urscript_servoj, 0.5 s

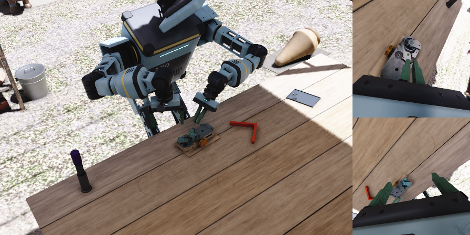R joints 136 47 -89 87 -80 103 71, 556 -301 267, -1 0 -100, -51 -86 0, 104. L joints 104 21 -82 105 80 -56 19, 456 -92 106, 2 -64 -77, -89 -36 27, 8. Torso joints 361. Base. Camera 1668 -924 1288, -68 40 -62, 57 82 -8
servoj([2.3752, 0.8170, -1.5544, 1.5100, -1.3927, 1.8007, 1.2467]) # right
rq_move(15) # right
servoj([1.8083, 0.3584, -1.4327, 1.8270, 1.3876, -0.9792, 0.3233]) # left
rq_move(236) # left
set_torso([0.361])
set_base([0.000, 0.000, 0.0000])

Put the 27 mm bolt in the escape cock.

servoj([2.3740, 0.8161, -1.5551, 1.5099, -1.3934, 1.7995, 1.2471]) # right
servoj([1.8262, 0.2101, -1.5069, 1.7912, 1.1868, -0.9241, 0.2350]) # left
rq_move(254) # left
